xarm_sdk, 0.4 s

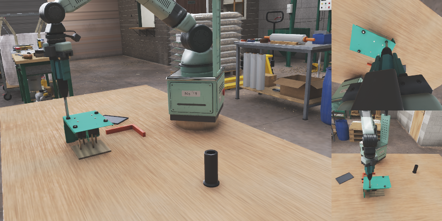R 424 363 287, 1 -1 -100, 99 -16 1, 34. Camera -294 1335 479, 30 -91 -29, -95 -30 -5
arm.set_servo_cartesian([423.6, 363.3, 286.6, 179.5, 0.7, 81.0])
arm.set_gripper_position(306)

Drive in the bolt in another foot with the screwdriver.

arm.set_servo_cartesian([423.5, 363.2, 283.7, 179.5, 0.6, 81.0])
arm.set_gripper_position(214)
